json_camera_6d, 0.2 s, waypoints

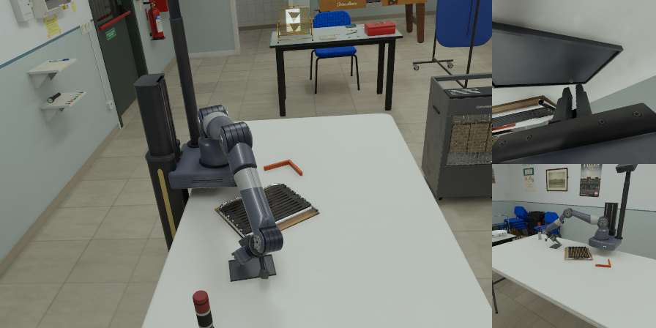R -20 306 1439, -38 39 84, -77 37 -52, 10. Base. Camera 986, -10 -87 -48
{"arm": {"position": [-0.020, 0.306, 1.439], "rotation": [0.516, 0.842, -0.160, -0.768, 0.371, -0.523], "gripper": 0.010}, "base": [0.000, 0.000, 0.000]}

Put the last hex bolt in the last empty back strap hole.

{"arm": {"position": [-0.021, 0.310, 1.442], "rotation": [0.497, 0.850, -0.177, -0.794, 0.363, -0.488], "gripper": 0.010}, "base": [0.000, 0.000, 0.000]}
